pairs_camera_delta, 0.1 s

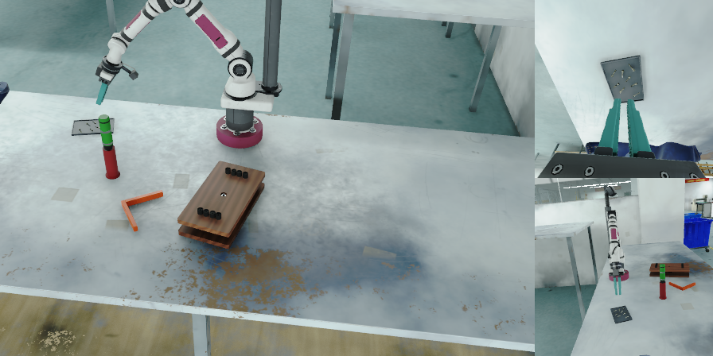R -600 -280 2060, -42 70 58, -11 59 -80, 10. Camera 1191, 4 -79 -62

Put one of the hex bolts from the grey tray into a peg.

position x=+4 y=+8 z=+11 rotation rx=-3.7 ry=+11.2 rz=+4.3
